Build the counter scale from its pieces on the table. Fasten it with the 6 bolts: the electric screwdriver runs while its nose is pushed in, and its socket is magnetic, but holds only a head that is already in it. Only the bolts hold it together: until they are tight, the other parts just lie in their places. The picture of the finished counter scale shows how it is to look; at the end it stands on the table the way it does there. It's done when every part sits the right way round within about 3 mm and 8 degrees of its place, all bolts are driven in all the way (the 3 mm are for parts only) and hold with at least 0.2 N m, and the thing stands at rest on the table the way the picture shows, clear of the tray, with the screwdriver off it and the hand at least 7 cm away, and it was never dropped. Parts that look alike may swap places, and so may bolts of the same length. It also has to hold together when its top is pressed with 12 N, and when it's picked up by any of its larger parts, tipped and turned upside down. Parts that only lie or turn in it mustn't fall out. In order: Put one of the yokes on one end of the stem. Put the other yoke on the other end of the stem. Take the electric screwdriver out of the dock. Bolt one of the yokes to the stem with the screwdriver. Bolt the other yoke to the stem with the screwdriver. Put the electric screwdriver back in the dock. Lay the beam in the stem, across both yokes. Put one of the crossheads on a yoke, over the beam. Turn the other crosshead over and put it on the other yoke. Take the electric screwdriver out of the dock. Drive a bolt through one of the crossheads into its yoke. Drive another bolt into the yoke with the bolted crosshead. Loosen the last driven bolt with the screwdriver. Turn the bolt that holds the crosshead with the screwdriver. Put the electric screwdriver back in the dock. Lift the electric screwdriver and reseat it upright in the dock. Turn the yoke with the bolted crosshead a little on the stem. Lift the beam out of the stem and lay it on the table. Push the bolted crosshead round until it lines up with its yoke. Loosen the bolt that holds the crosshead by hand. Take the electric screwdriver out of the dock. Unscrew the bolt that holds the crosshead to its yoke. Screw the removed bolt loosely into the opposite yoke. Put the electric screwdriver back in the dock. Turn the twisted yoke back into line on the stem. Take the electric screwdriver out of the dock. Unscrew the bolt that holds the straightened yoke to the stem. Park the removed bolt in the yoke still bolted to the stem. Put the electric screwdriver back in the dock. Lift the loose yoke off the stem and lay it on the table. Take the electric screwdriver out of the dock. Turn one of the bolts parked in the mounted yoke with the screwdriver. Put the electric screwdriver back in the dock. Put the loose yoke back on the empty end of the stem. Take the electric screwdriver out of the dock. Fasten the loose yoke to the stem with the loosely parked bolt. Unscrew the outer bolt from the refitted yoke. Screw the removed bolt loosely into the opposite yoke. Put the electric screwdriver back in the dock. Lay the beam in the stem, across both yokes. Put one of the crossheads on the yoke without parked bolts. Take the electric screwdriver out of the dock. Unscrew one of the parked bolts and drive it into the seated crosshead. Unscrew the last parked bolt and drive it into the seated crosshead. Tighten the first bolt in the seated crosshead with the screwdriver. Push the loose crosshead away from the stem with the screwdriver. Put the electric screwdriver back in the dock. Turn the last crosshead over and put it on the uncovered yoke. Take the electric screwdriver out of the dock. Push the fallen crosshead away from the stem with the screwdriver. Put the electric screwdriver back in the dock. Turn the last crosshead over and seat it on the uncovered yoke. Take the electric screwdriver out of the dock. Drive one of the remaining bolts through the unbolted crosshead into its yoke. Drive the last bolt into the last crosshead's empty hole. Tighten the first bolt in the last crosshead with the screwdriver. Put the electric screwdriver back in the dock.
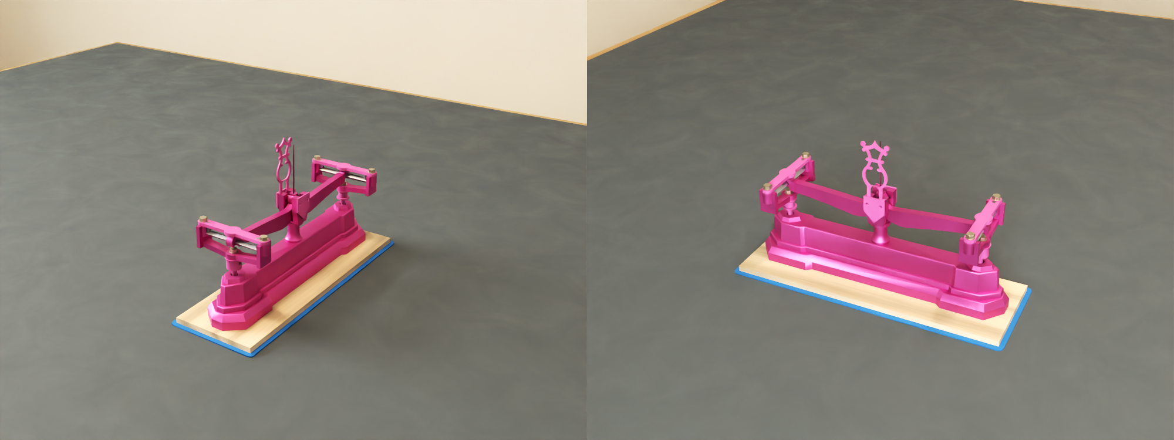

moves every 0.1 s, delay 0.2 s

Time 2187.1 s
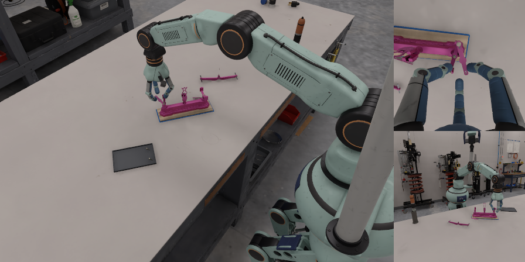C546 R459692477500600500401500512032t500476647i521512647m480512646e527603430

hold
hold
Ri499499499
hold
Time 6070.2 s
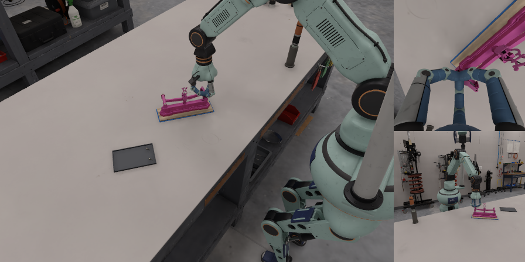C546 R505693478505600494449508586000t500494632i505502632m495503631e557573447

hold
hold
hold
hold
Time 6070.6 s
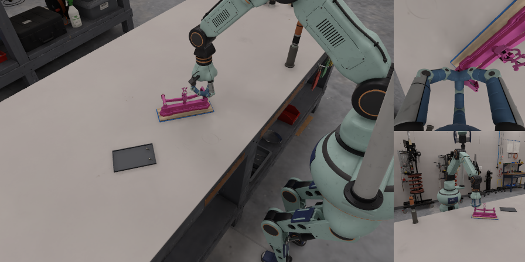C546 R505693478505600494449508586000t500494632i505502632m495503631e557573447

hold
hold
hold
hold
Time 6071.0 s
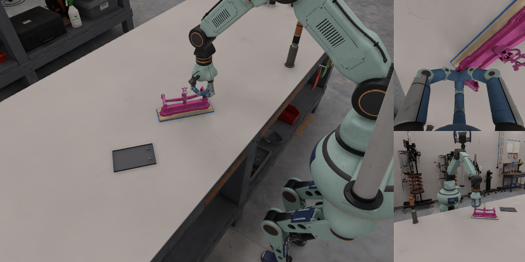C546 R505693478505600494449508586000t500494632i505502632m495503631e557573447

hold
hold
hold
hold
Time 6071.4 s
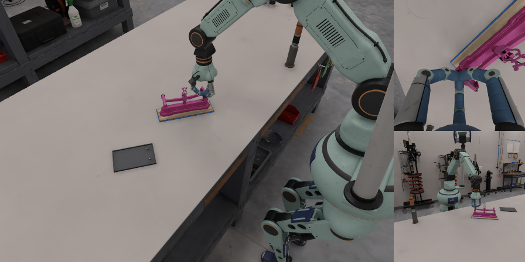C546 R505693478505600494449508586000t500494632i505502632m495503631e557573447

hold
hold
hold
hold
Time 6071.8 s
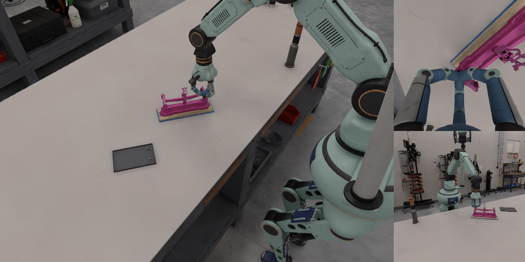C546 R505693478505600494449508586000t500494632i505502632m495503631e557573447

hold
hold
hold
hold
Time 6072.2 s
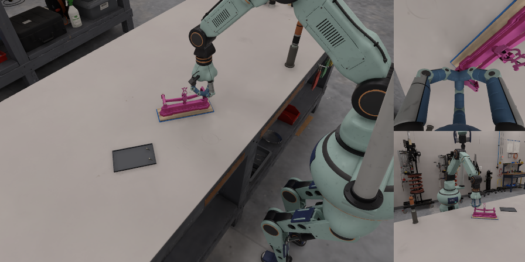C546 R505693478505600494449508586000t500494632i505502632m495503631e557573447

hold
hold
hold
R499501500501500500500
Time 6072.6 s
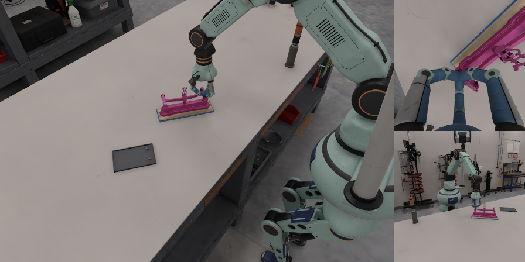C546 R505693478505600494449508586000t500494632i505502632m495503631e557573447

hold
R499501501
hold
Rt500503499m504498498
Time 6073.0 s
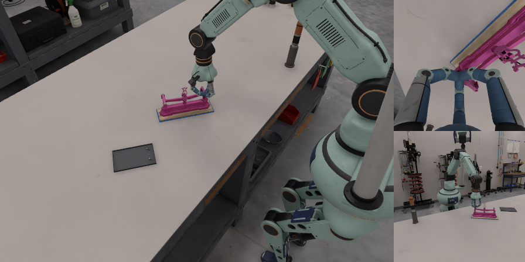C546 R505693478505600495449507586000t500494632i505502632m495502631e557573447

Rt500503498i496497497m505498497
Rt500504498i495497496m505497497
Rt500504497i494496495m506497496
Rt500505497i493496495m507496496
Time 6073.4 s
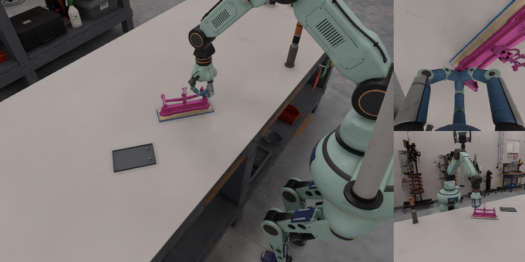C546 R505693478505600495449507586000t500494632i505503632m496503631e557573447

Rt500505496i492496494m507496495
Rt500506496i492495493m508496494
hold
Ri492495494
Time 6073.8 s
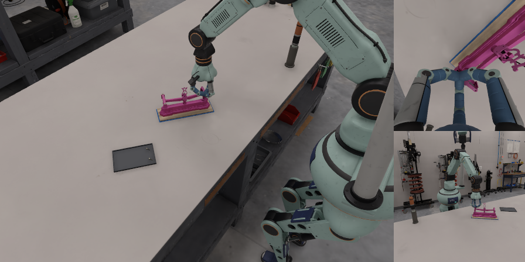C546 R505693478505600495449507586000t500494632i505503632m496502631e557573447

hold
Rt500504497i494496495m506497496
Rt500503498i496498497m503498498
hold
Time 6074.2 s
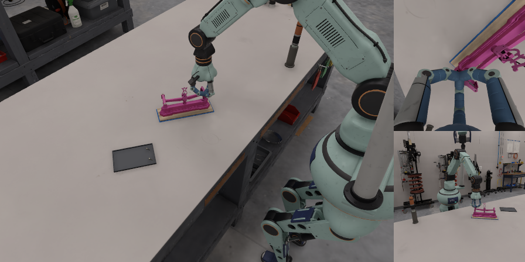C546 R505693478505600495449507586000t500495632i505503632m496502631e557573447

hold
Ri495497497m504497497
Ri494497496m505497497
Rt500504497m506497496
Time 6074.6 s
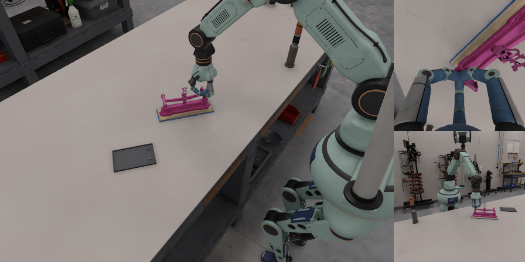C546 R505693478505600495449507586000t500494632i505503632m496502631e557573447

Rt500503498i496498497m504498498
hold
hold
Ri495497497m504498497
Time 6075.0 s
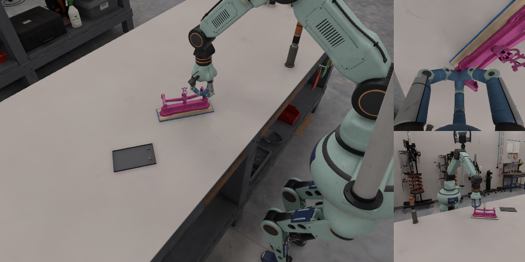C546 R505693478505600495449507586000t500494632i505503632m496502631e557573447

Rt500504497i494497496m505497496
Ri494496495m506497496
Rt500505496i493496494m507496495
Ri492496494
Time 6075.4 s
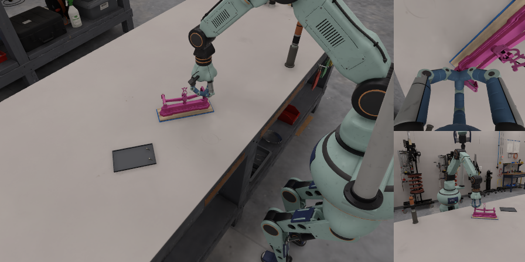C546 R505693478505600495449507586000t500494632i505503632m496502632e557573447

Rt500506496m508495494
Ri491495493
Rt500505497i493496495m506497496
Rt500503498i496498497m504498498
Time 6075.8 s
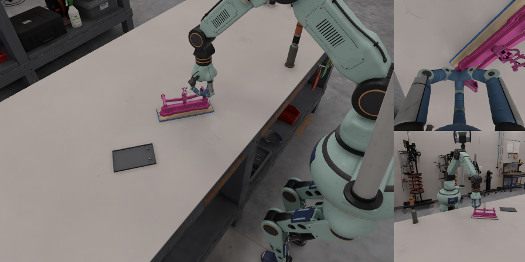C546 R505693478505600495449507586000t500494632i505503632m496502631e557573447

hold
Ri495497497
Rt500504497i494497496m505497496
Rm506497496
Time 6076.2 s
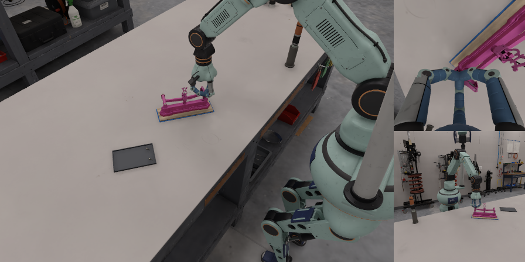C546 R505693478505600495449507586000t500495632i505503632m496502632e557573447

Rt500505496i493496494m507496495
Ri492496494
Rt500506496m508495494
Ri491495493
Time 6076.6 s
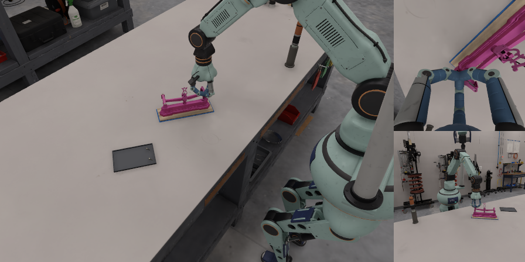C546 R505693478505600495449507586000t500495632i505503632m496502632e557573447

hold
hold
hold
hold
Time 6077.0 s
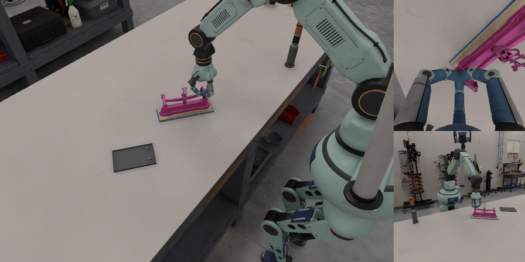C546 R505693478505600495449507586000t500495632i505503632m496502632e557573447

hold
hold
hold
hold
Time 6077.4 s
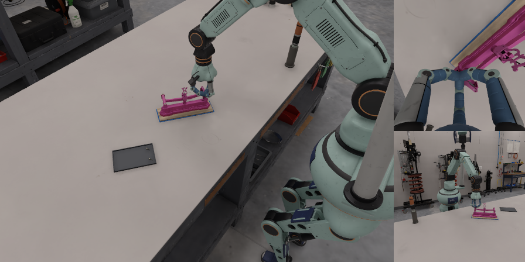C546 R505693478505600495449507586000t500495632i505503632m496502632e557573447

hold
hold
hold
hold
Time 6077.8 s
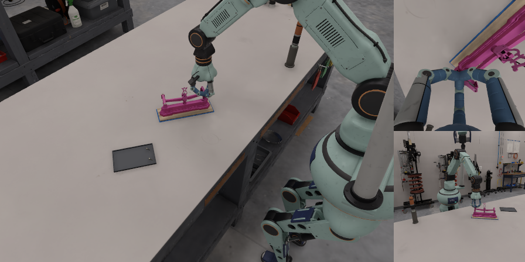C546 R505693478505600495449507586000t500495632i505503632m496502632e557573447

hold
hold
hold
hold
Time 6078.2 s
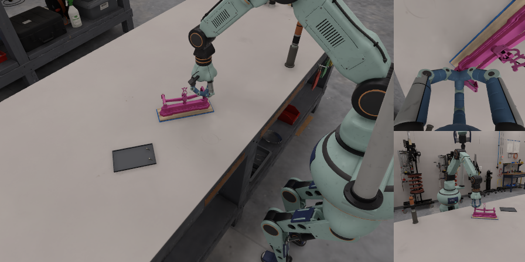C546 R505693478505600495449507586000t500495632i505503632m496502632e557573447

hold
hold
hold
hold
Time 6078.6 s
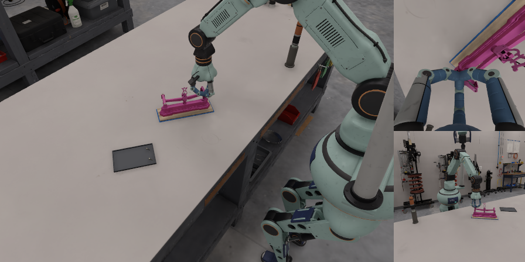C546 R505693478505600495449507586000t500495632i505503632m496502632e557573447

hold
hold
hold
hold
